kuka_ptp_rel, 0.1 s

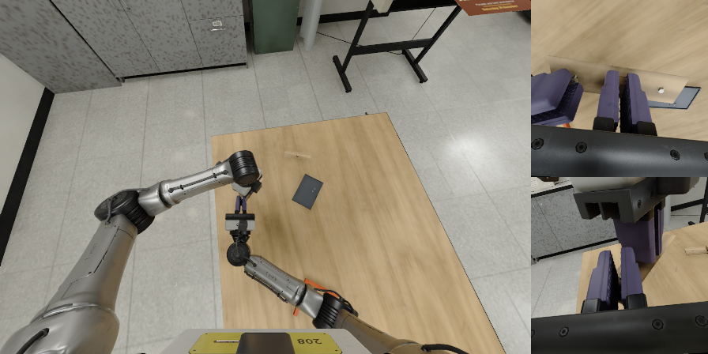R joints -2 -2 -59 92 -95 -58 89, 383 84 968, 100 0 6, 0 -100 -1, 8. L joints 48 24 -73 105 53 -97 -53, 429 59 964, -1 0 -100, 82 -58 -1, 7. Torso joints 489. Base. Head 0 69. Camera 216 0 1612, 37 0 -93, 0 -100 0

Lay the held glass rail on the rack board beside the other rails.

R: GRIP(11.3)
L: GRIP(0.0)
